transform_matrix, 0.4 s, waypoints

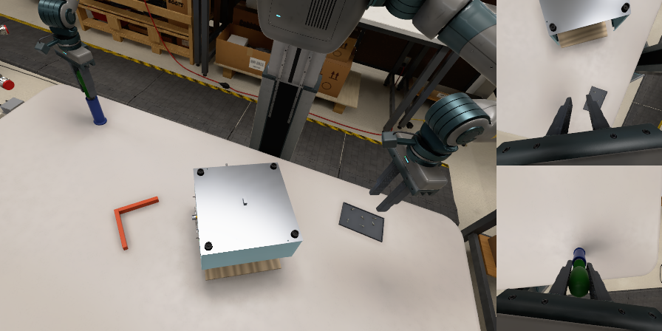R 320 -647 146, -1 1 -100, -26 -97 -1, 35. L 470 328 279, 0 0 -100, -91 -42 0, 35. Base. Camera 932 75 805, -62 -11 -77, -32 94 13
right matrix: 0.966 -0.259 -0.007 0.320 -0.259 -0.966 0.008 -0.647 -0.009 -0.006 -1.000 0.146; gripper: 0.035
left matrix: 0.418 -0.908 -0.004 0.470 -0.908 -0.418 -0.002 0.328 0.000 0.004 -1.000 0.279; gripper: 0.035
base: 0.000 0.000 0.000

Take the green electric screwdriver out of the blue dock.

right matrix: 0.967 -0.256 0.000 0.319 -0.256 -0.967 0.000 -0.649 0.000 0.000 -1.000 0.183; gripper: 0.025
left matrix: 0.236 -0.972 -0.006 0.440 -0.972 -0.236 -0.007 0.346 0.005 0.008 -1.000 0.224; gripper: 0.016
